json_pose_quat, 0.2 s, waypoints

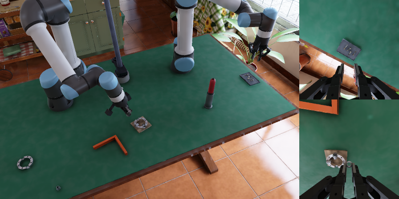R 394 -88 858, -7 25 -96, -95 -30 0, 12. L 362 766 938, 0 0 -100, -86 -50 0, 26. Camera 1264 -282 1825, -66 25 -71, 38 92 -4
{"right": {"position": [0.394, -0.088, 0.858], "rotation": [0.080, -0.799, 0.587, 0.105], "gripper": 0.012}, "left": {"position": [0.362, 0.766, 0.938], "rotation": [0.002, -0.867, 0.498, 0.000], "gripper": 0.026}}

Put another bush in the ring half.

{"right": {"position": [0.404, -0.080, 0.857], "rotation": [0.128, -0.785, 0.582, 0.167], "gripper": 0.007}}
